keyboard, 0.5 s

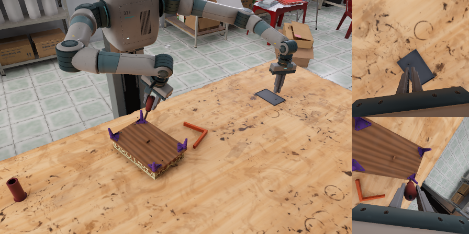R -113 713 1006, -26 90 35, -76 -42 49, 35. L 574 867 1353, 0 100 0, -99 0 -13, 8. Base. Camera 1684, 0 62 79, 100 0 0

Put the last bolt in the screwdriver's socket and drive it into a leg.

R> d57 r20 w36 k4 q16 l10 x35 L> d6 r1 s1 i1 e20 l1
